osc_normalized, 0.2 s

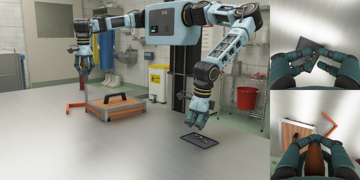R 553 -84 201, -1 -2 -100, 24 -97 1, 0, tips 20 -3 129, 19 6 130, -19 5 130, -19 -5 129. L 391 462 29, 3 -11 -99, -95 -33 0, 11, tips 19 14 109, 19 -14 109, -19 -13 109, -19 13 109. Base. Camera 1092 961 366, -62 -76 -22, -77 63 -1

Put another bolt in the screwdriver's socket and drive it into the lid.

[0.000, 0.000, 0.000, 0.000, 0.000, 0.000, 1.00, 0.000, 0.000, 0.000, 0.000, 0.000, 0.000, 0.000, 0.000, 0.000, 0.000, 0.000, 0.000, 0.014, -0.022, -0.071, -0.009, -0.008, 0.011, 0.80, 0.000, 0.000, 0.000, 0.000, 0.000, 0.000, 0.000, 0.000, 0.000, 0.000, 0.000, 0.000, 0.000, 0.000, 0.000]
